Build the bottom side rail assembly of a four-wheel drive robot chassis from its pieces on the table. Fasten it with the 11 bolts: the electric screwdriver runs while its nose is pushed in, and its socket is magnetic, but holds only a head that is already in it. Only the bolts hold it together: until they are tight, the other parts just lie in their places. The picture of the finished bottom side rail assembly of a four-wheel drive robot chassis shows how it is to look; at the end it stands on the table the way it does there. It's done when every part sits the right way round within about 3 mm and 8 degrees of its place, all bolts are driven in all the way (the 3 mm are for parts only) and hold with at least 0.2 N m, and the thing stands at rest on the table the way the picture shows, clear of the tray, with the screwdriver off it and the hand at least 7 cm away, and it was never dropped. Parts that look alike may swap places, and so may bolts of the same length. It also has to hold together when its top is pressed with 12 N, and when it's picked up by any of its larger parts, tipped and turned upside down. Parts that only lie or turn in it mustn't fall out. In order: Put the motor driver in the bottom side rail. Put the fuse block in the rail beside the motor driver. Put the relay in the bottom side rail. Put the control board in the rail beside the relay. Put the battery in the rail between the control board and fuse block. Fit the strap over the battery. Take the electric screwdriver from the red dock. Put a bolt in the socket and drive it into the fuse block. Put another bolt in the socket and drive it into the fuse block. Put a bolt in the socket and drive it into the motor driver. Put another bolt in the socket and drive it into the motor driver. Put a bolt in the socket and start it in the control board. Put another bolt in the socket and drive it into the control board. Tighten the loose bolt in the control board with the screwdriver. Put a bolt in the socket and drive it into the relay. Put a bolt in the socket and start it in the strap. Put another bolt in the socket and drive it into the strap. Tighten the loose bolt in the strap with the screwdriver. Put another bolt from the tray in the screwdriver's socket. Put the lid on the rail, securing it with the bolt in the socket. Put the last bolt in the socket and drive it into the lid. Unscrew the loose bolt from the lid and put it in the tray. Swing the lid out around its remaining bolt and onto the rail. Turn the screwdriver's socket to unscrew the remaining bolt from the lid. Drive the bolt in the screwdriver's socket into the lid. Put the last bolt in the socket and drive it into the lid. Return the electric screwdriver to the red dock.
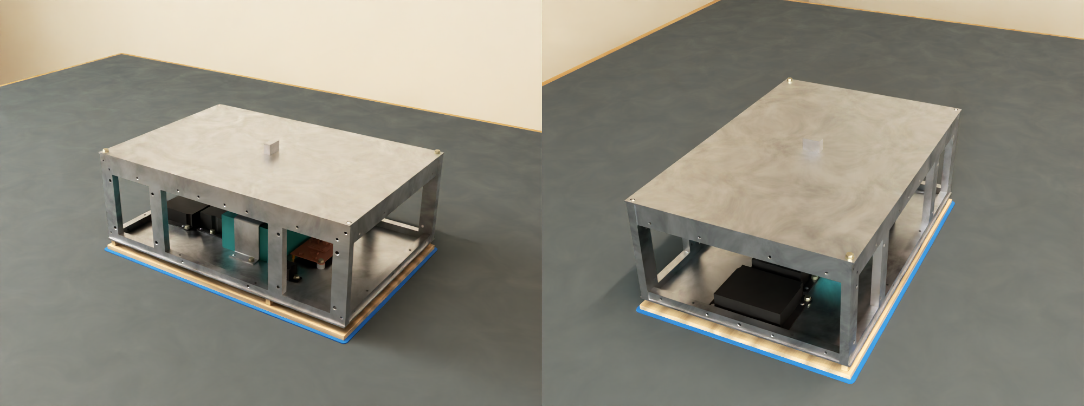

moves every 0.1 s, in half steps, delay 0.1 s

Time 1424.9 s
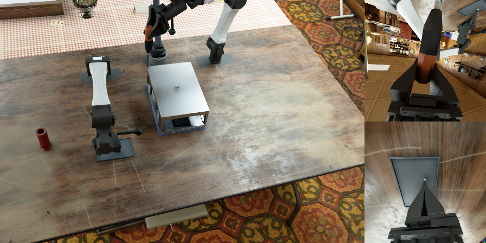C551 R462824466503600504540502408000 L486752565422530445557499418034

hold
hold
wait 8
R500502500500500500514
hold
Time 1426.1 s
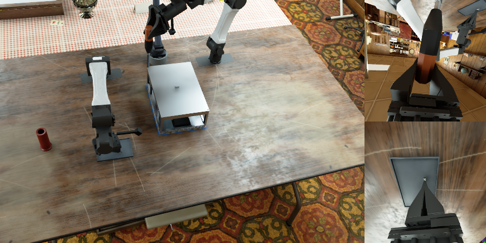C551 R462824466503600504540502408000 L486752565422530445557499418034

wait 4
R500500500
R500496500
R500494500
R500490500
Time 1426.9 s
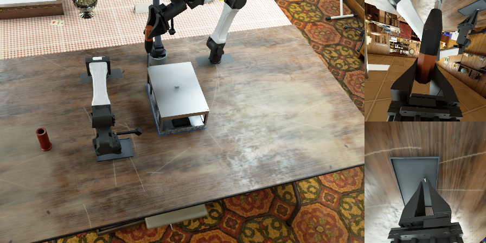C551 R462824466503600504540502408014 L486752565422530445557499418034

R499488502
R499488502
R500488500
R501492498499498502500
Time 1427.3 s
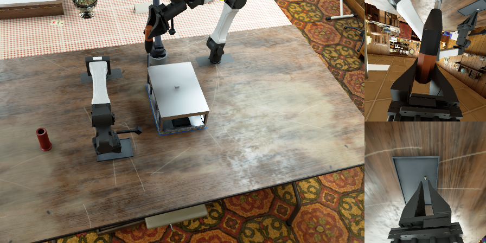C551 R462822466503600504540503408014 L486752565422530445557499418034

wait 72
R499500502
hold
hold
hold
hold
hold
hold
R499504502
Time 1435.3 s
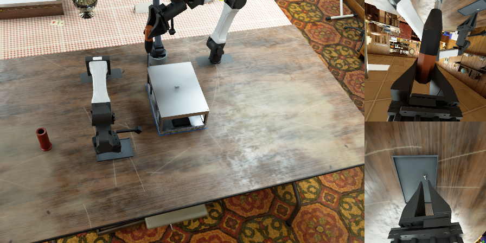C551 R462821465502600503540502408014 L486752565422530445557499418034

R499512502500502500500
R502518501502504501500
R503520499
R501516498500504500500
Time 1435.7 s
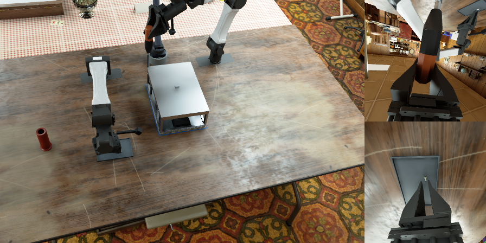C551 R462824466502600504539503408014 L486752565422530445557499418034

R501512498
hold
R501502498500500500500
hold
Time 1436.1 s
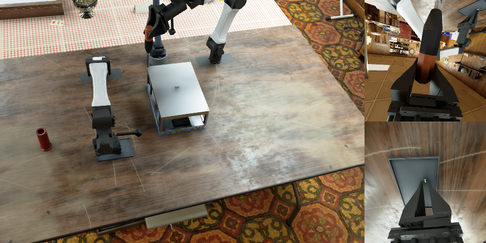C551 R462825466502600504538503407014 L486752565422530445557499418034

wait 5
R503502499500500500497
hold
R500500500500500500497
hold
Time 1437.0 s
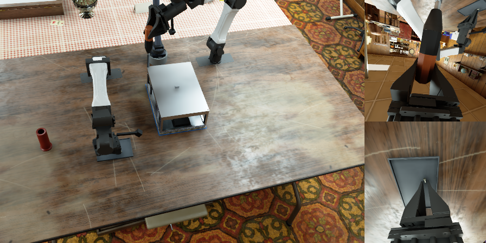C551 R462825466502600504538503407011 L486752565422530445557499418034

R502502501500500500497
hold
R500502500
hold
